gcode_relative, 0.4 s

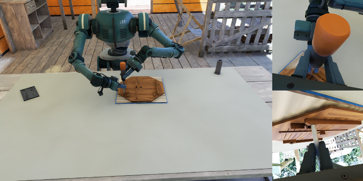R 480 55 78, -48 70 -53, -82 -57 0, 9. L 477 59 156, 37 -72 -59, -89 -45 0, 29. Base. Camera 1610 96 793, -83 3 -55, 5 100 -1

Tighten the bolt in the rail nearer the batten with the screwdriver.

T1 G91 G1 X0.7 Y0.3 Z0.0 A0.3 B-0.1 C4.3 S0.1
T2 G91 G1 X-1.3 Y-0.1 Z0.7 A-0.3 B0.0 C18.5 S0.0
